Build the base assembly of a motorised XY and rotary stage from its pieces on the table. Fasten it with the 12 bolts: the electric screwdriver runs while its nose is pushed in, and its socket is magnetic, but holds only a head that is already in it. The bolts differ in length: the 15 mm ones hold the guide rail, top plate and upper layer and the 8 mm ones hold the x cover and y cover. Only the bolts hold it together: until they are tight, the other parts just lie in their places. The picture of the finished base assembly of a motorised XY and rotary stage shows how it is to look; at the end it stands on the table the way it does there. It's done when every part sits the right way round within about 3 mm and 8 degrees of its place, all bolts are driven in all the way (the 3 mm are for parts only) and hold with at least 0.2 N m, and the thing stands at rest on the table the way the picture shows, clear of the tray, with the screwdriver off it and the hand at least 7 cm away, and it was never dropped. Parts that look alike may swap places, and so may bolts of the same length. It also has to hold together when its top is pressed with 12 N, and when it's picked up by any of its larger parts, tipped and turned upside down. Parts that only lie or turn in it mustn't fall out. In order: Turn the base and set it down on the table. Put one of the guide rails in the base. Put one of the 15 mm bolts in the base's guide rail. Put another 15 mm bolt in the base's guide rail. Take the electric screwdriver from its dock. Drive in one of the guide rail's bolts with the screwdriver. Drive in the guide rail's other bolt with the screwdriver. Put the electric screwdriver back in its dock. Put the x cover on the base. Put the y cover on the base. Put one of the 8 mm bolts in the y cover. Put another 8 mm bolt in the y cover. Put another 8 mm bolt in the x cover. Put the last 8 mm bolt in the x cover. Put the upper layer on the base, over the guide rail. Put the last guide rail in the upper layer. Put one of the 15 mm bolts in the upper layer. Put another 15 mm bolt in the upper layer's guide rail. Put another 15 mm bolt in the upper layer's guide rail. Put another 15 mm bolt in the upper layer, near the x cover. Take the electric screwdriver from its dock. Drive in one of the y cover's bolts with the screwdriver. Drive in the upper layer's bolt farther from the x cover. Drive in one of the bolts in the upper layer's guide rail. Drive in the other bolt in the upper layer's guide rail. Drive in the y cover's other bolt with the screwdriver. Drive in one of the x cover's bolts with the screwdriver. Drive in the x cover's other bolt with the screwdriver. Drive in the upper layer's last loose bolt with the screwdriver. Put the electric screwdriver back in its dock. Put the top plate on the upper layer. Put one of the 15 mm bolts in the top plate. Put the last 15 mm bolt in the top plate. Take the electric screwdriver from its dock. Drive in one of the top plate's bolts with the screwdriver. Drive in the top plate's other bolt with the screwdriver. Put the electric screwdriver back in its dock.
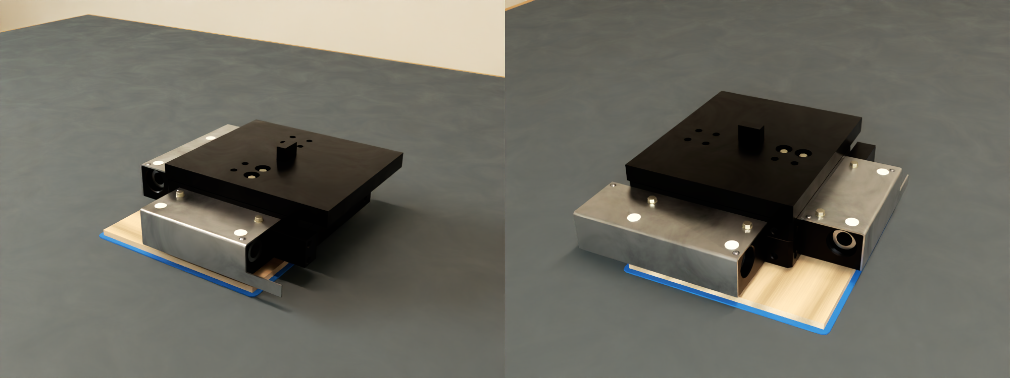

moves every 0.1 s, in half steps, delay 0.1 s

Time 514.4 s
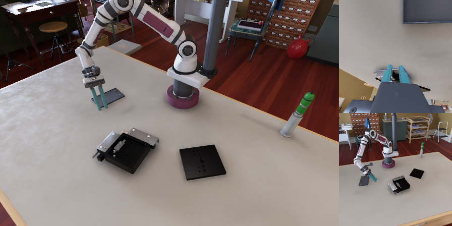C543 R424648422522590461581506558018

R430516607553492530500
R433518602549494529500
R448524583539496524500
R466530559529498518500
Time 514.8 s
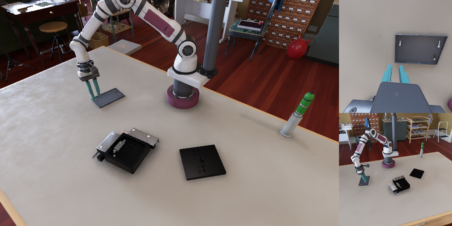C543 R412651441506599490578501563018

R484534530
R496532507
R500520500502498501500
hold
